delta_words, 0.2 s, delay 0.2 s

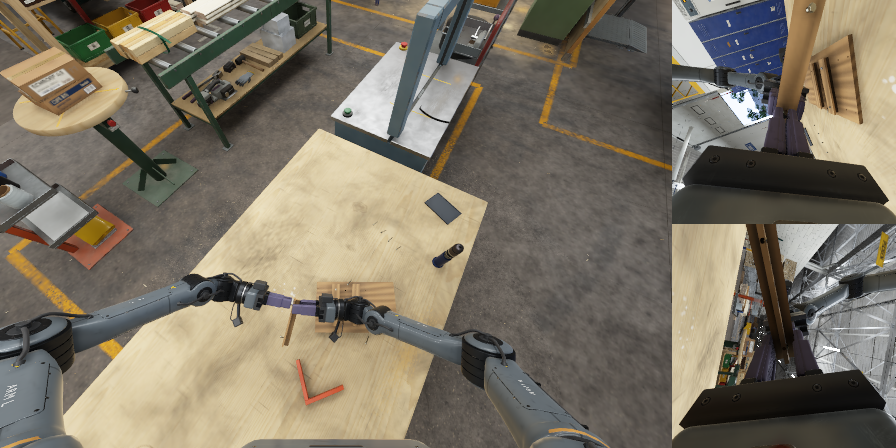R -128 768 77, -99 -16 5, 12 -87 -48, 28. L -156 757 88, 96 22 -18, -11 87 47, 6. Base. Head 0 64. Camera 930, 0 90 44, 100 0 0

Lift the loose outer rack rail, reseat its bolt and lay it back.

R right 1 tipaway 0 close 28 L left 2 down 1 tipaway 0 close 6 B500500500 E501500
